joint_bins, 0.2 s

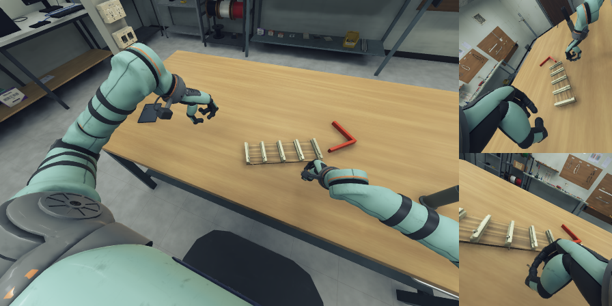R joints 50 48 -62 117 47 -80 118, 469 -85 50, -1 35 -94, 99 -12 -5, 0, tips 16 34 90, 16 44 91, 6 38 54. L joints 32 63 1 131 109 -107 50, 420 248 250, 1 0 -100, -82 58 -1, 4, tips 15 -28 91, 15 -52 92, 6 -37 62. Torso joints 227. Base. Head 23 48. Camera 139 32 579, 50 26 -83, 39 -92 -6

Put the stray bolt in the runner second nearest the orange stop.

130 130 130 131 133 124 129 0 128 128 128 128 128 128 128 128 128 128 128 128 128 128 128 128 13 128 128 128 128 128 128 128 128 128 128 128 128 128 128 128
